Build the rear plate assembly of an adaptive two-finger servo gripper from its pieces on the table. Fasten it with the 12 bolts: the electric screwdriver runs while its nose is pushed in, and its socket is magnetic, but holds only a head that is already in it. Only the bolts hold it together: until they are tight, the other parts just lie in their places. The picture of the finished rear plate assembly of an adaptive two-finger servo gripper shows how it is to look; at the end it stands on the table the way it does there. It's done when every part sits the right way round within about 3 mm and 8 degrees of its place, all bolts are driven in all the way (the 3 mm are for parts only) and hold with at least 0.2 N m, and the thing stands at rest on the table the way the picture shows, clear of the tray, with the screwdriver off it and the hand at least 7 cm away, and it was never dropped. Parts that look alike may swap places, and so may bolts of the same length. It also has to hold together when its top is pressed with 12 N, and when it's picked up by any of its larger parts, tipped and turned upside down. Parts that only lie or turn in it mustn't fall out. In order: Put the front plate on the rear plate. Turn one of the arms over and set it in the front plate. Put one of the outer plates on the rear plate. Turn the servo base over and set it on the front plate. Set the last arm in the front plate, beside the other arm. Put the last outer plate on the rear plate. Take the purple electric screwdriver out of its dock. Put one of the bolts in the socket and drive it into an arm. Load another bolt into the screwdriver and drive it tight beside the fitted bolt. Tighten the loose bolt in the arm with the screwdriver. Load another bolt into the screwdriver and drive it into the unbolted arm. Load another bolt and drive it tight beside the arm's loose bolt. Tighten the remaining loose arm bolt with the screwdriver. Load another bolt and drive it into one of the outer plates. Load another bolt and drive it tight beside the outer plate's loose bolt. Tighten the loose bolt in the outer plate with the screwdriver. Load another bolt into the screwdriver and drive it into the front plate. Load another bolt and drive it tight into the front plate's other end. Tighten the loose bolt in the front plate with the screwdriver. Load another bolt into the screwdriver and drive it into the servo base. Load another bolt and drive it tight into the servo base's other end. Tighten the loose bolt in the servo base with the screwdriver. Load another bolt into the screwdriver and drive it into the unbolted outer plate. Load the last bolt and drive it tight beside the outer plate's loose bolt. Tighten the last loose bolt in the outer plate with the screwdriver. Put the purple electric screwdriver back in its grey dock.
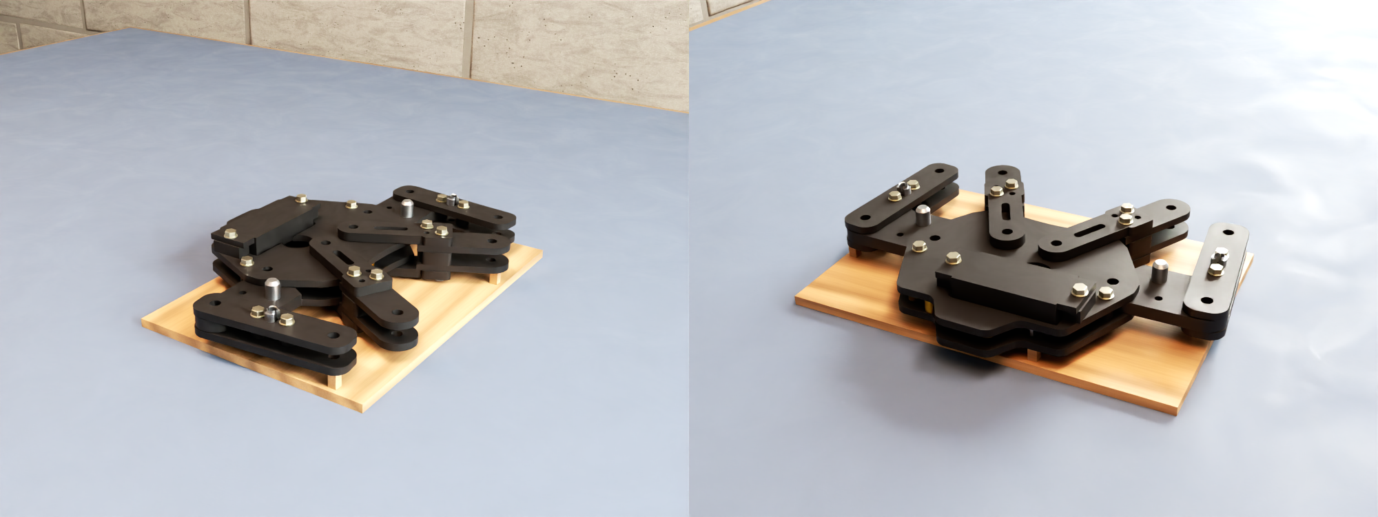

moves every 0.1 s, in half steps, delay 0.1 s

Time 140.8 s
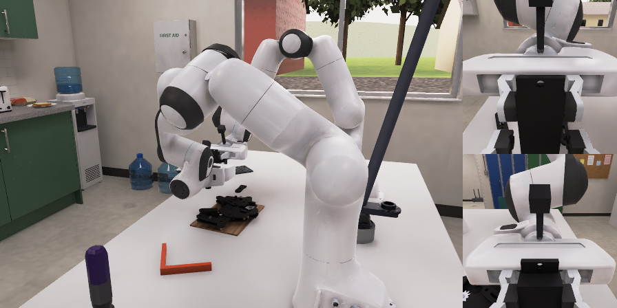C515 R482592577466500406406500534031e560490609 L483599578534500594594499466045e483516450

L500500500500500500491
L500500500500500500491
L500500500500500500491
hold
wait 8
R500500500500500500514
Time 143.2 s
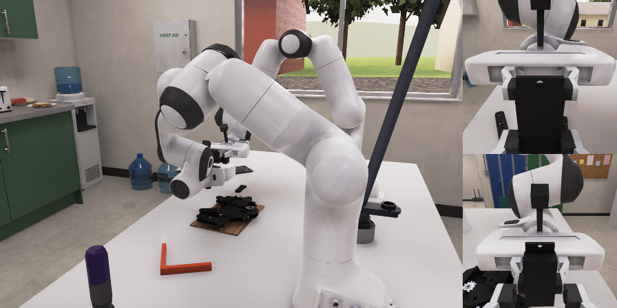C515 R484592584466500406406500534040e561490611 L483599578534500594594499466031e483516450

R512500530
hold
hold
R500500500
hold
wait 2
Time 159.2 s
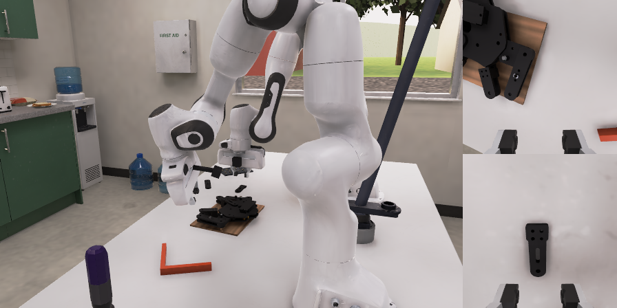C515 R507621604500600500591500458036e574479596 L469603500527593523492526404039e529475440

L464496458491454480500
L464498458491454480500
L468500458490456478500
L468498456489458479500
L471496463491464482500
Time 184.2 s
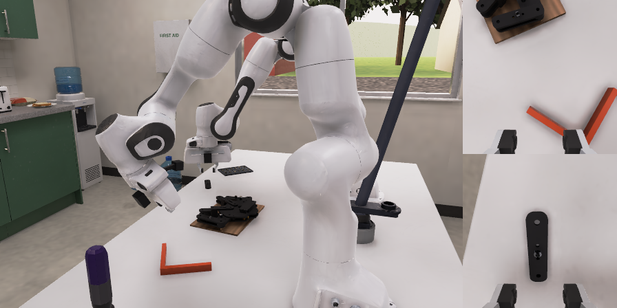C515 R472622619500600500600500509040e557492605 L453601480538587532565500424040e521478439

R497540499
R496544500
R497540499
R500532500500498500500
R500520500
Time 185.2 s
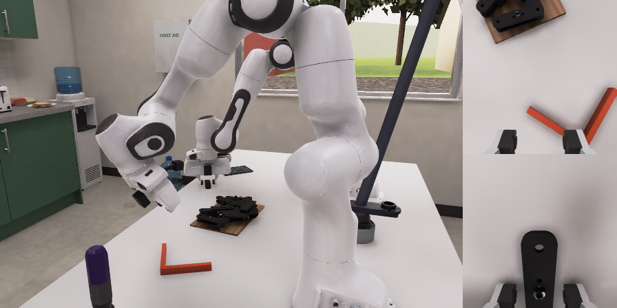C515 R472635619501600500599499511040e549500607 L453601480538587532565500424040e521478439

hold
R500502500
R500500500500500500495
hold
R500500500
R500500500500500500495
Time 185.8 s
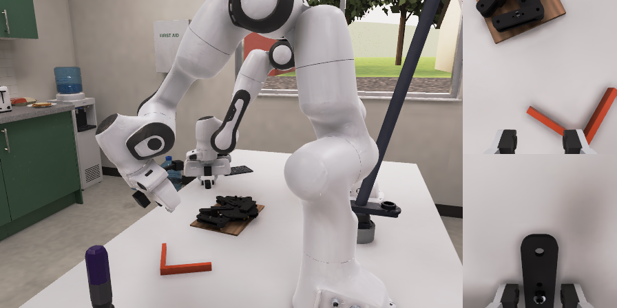C515 R472636619501600500599499511035e549500607 L453601480538587532565500424040e521478439

hold
R500500500500500500495
hold
R500500500500500500495
hold
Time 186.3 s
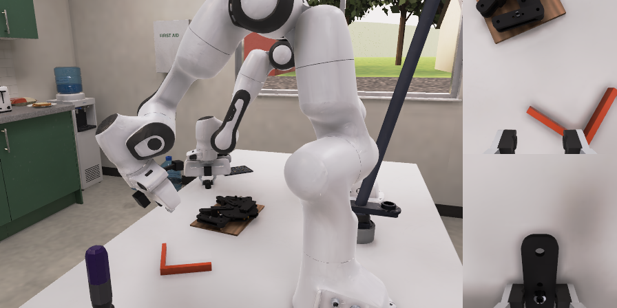C515 R472636619501600500599499511025e549500607 L453601480538587532565500424040e521478439

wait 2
R500490500
R500476500e510484490
R499464498
R499462498500500500500
R500466500
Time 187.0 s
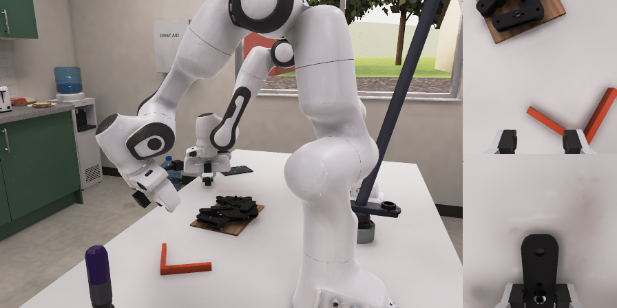C515 R472631619500600500599500511025e551498606 L453601480538587532565500424040e521478439

R500472500
R500484500
hold
hold
hold
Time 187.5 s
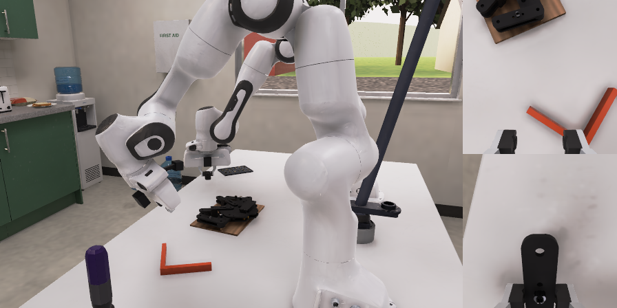C515 R472625619500600500599500511025e554494605 L453601480538587532565500424040e521478439

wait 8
R500488500
R501470497
R506456486500492500500
R518456470500480500500
R528466455500470500500
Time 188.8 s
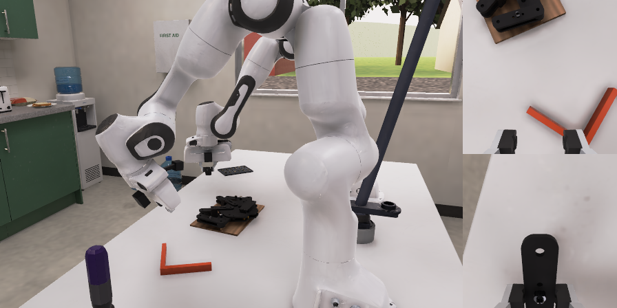C515 R473619617500600500599500516025e558491604 L453601480538587532565500424040e521478439

R534480445500466500500
R537494442499464498500
R537498442499464498500
R538500444499464498500
R537500442500464500500
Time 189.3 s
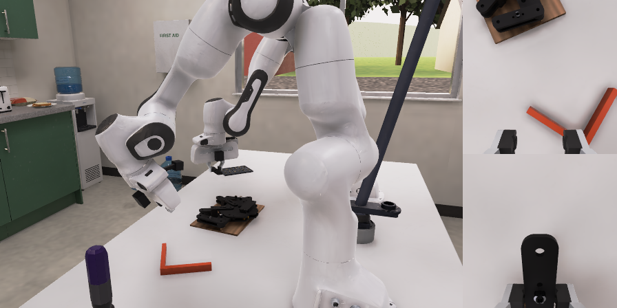C515 R482615602500600500588500547025e566484600 L453601480538587532565500424040e521478439

R539500441500462500500
R540500438500462500500
R540500438499464498500
R538500439499464498500
R537500442499462498500
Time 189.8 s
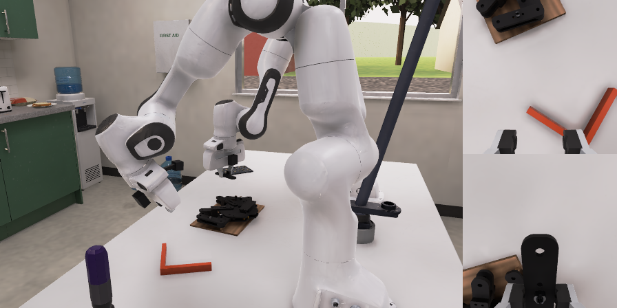C515 R493615586500600500567500574025e571481596 L453601480538587532565500424040e521478439

R536502440500462500500
R535506443500466500500
R530508450500472500500
R524514460499476498500
R517518468499482498500
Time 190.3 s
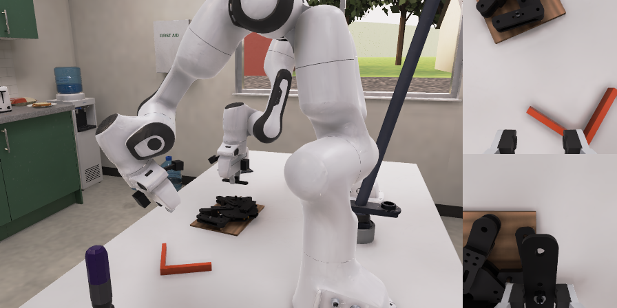C515 R501616571500600501540500592025e574479592 L453601480538587532565500424040e521478439

R512522480500488500500
R508520489498494501500
R505518497
R500514500
R498510501
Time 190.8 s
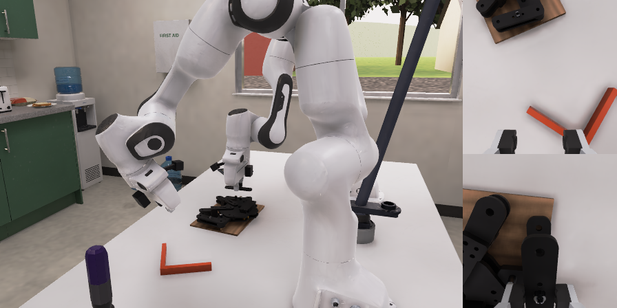C515 R504621568500600500533500594025e570481592 L453601480538587532565500424040e521478439

hold
R500500500
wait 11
R500510500
R499520498
R501524497
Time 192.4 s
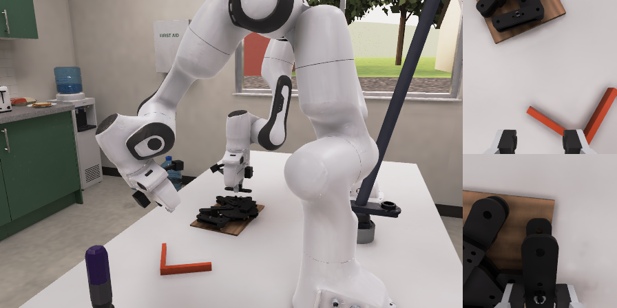C515 R504623567500600500533500594025e568482592 L453601480538587532565500424040e521478439

R501518497
R500514500
R500510500
R500508500
hold
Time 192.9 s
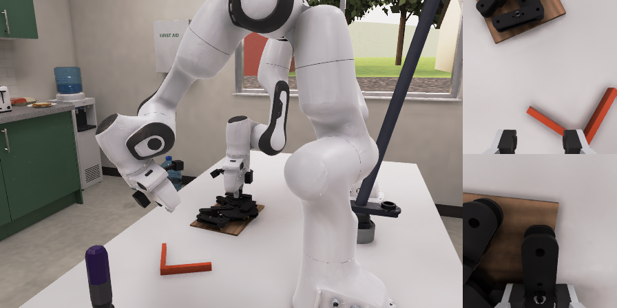C515 R504628567500600500533500594025e564485592 L453601480538587532565500424040e521478439

R500504500
hold
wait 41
R500502500500500500514 L500496500
R500502500500500500508 L500478500
L499456498
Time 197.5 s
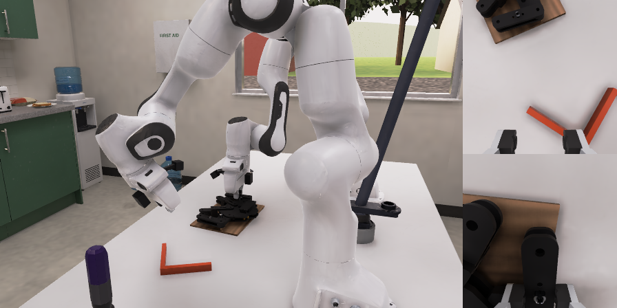C515 R504628567500600500533500594025e564485592 L453601480538587532565500424040e521478439

L499434498
L500418496500502500504
L497402486501504502500
R500494500 L491400471501508506500
R500476500 L479414448500516513500
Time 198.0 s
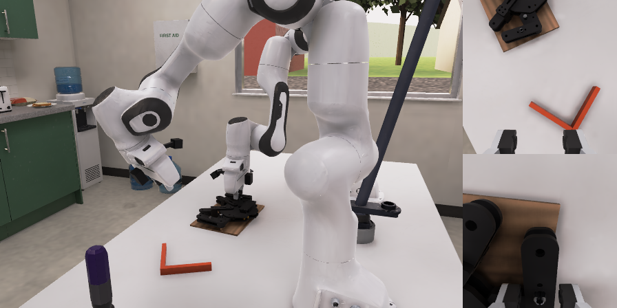C515 R504629567500600500533500594033e563485592 L453582478538587532564501423044e530473429

R499456503500502500500 L469436426500524516500
R498436505500506500500 L462466407500528518500
R499430514500516500503 L462490398500530521505
R497448529500532500500 L467502391498532522500
R498474544499548498500 L472502392497532520503
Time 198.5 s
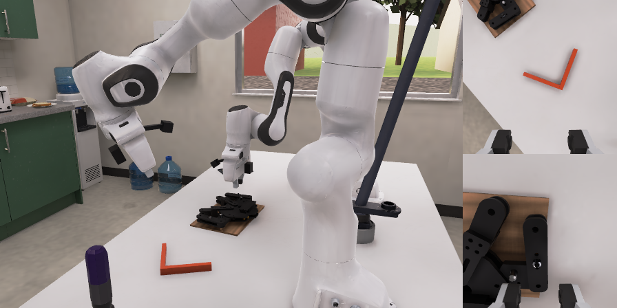C515 R504616569499600500538500592033e575478591 L445568458530592525545510411049e537471420

R500490550501554497496 L476502391497530520500
R498496551502556499500 L479504389495530521503
R499500548500554500500 L485502388494532519500
R499502548500554500500 L490500388493532517503
R499500548500554500500 L496498386493532517500
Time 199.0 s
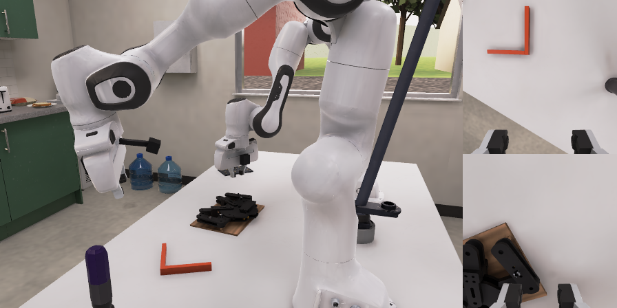C515 R503613581500600500577500564031e580476593 L439568428518597516514513402055e540471415

R499500548500554500496 L502500388493532517503
R499498548500554500500 L508502392491532516500
R500498547500554500500 L511504397490530515500e528502472
R500498550500554500500 L510502413491526514500
R499498548502554499500 L510502429494522510503
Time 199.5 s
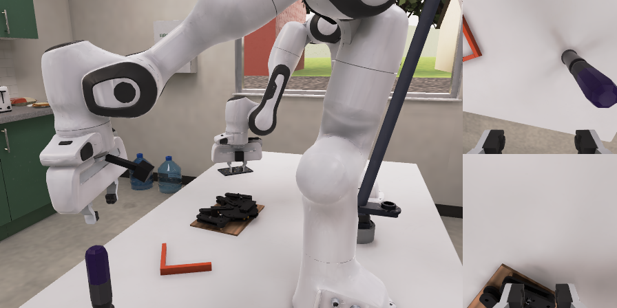C515 R503612594500600499599500516027e580476595 L439568399507600505483507402061e547471409

R499500548502554499500 L506500447493516508500
R499502546500554500497 L505500459494512506500
R500502547500554500500 L504500473496508505500
R499500548500554500500 L503500480498506501500
R500500550500554500500 L502500490498502501500
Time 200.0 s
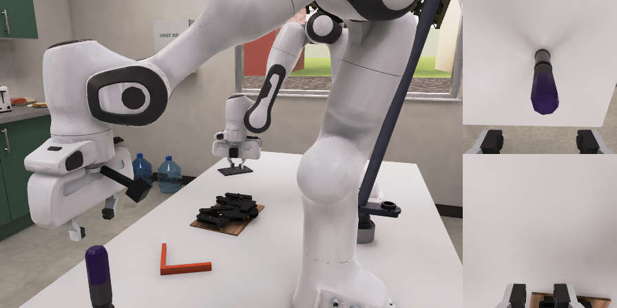C515 R503612607500600499594500465024e580477598 L441568385500600500468500405064e550472406

R501500549502554499500
R501500549502554499500
R499500548501552502497
R499500548501552502507
R500498547500554500500
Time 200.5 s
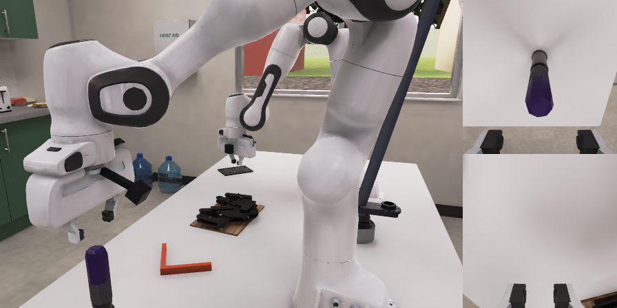C515 R503612621500600500564500423021e579477601 L441568384500600499467500406064e551472406

R500498547500554500500
R499500548500554500500
R498500547500554500500
R496498548500554500497
R497498549502554499507
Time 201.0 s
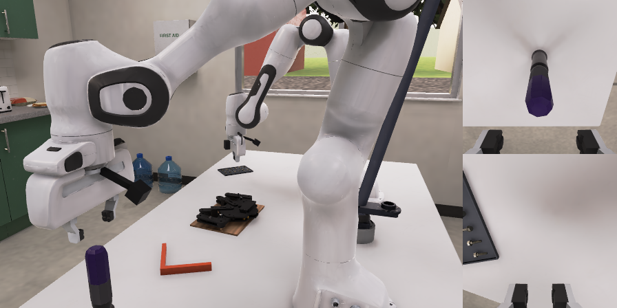C515 R503612633500600499517499401021e577478603 L441568384500600499467499406064e551472406

R499500548502554499500
R499500548500552500500e486506503
R499500548500552500500
R500500547500554500500
R500502547500554500496
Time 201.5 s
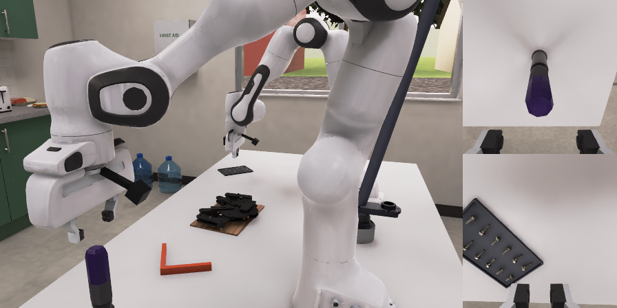C515 R502612647500600499466499406018e574480605 L441568384500600499467499406064e551472406

R500500547502554499500
R503502548502554499496
R500500547501552502500
R499504546500550500500
R498510539500544500500
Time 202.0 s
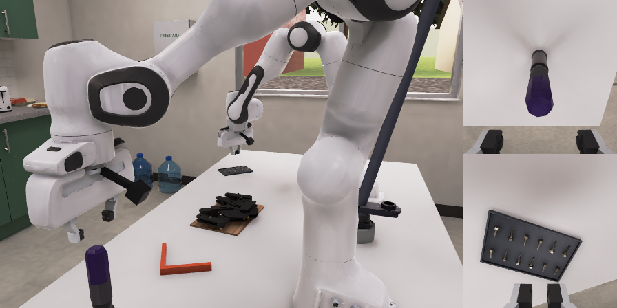C515 R502612660500600500424500435013e571483608 L441568384500600499467499406064e551472406

R498516530500534500500
R500524521500524500500
R501526515502514499500
R502526508502506499500
R499520503
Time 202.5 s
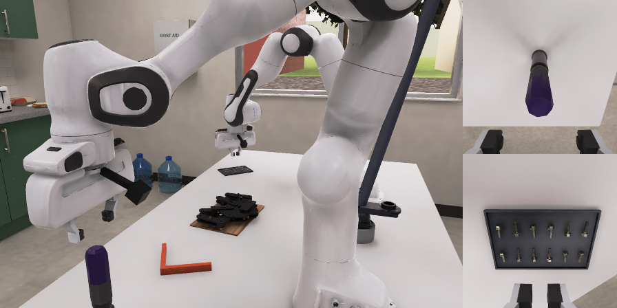C515 R502617667500600500408500461013e565487610 L441568384500600499467499406064e551472406

hold
hold
R500500500
hold
hold
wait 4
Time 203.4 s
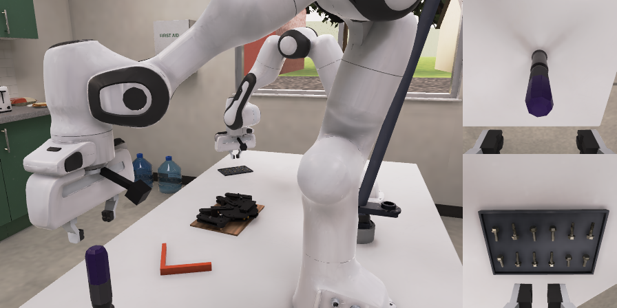C515 R502620667500600500408500461013e563488611 L441568384500600499467500406064e551472406

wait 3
L500500500500500500503
L498504501500496500500
L498510501500490500490
L498522501500484500500
L500530500500480500490
L500542500500480500500
